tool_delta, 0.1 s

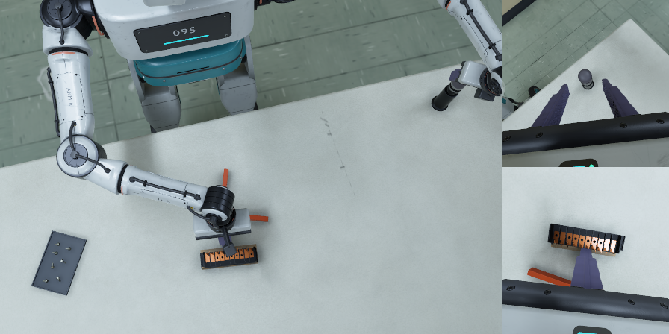R -55 1240 156, 3 98 -21, -99 0 -13, 0. L 544 1063 534, 14 89 43, 95 0 -31, 70. Base. Camera 1278, 1 96 28, 100 -1 0

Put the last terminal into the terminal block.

R496501495 L500500500 B500500500
